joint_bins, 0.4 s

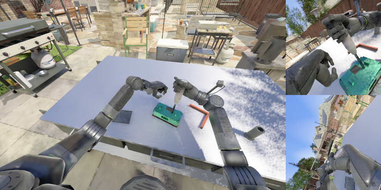R joints 38 13 -18 77 112 -55 29, 559 -20 253, -29 91 30, 93 34 -12, 0, tips 37 65 102, 19 34 73, 5 33 73, -9 28 70, -21 27 69. L joints 45 14 -28 84 57 -61 -10, 587 19 119, 7 -40 -91, -73 61 -32, 0, tips 18 -36 107, 19 -59 108, 6 -44 74, -10 -40 66, -21 -39 60. Torso joints 265. Base. Head 14 41. Camera 106 20 597, 68 18 -71, 24 -97 -2

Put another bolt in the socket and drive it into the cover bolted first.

129 127 128 126 128 128 129 0 128 128 128 128 128 128 128 128 128 129 127 128 129 128 128 128 128 128 128 128 128 128 0 128 128 128 128 128 128 128 128 128 128 128 128 128 128 128 128 128 128 128 128 128
